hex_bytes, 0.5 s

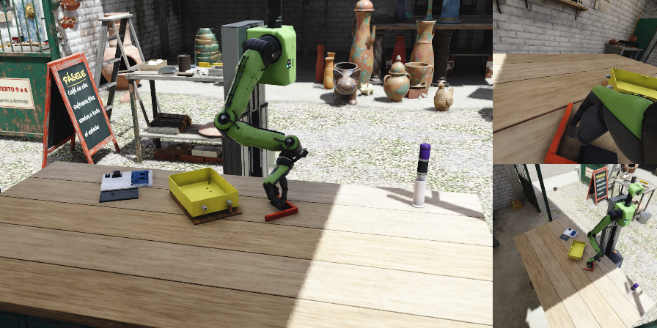R 95 792 1621, 17 91 -38, -89 -2 -45, 0, tips 15 39 123, 17 53 124, 6 44 65, -10 42 57. Base. Camera 1590, -1 37 93, 100 3 0

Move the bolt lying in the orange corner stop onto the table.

8138007E17F27F7800FFF80080080080D7FB7FF800800800800800800800800800
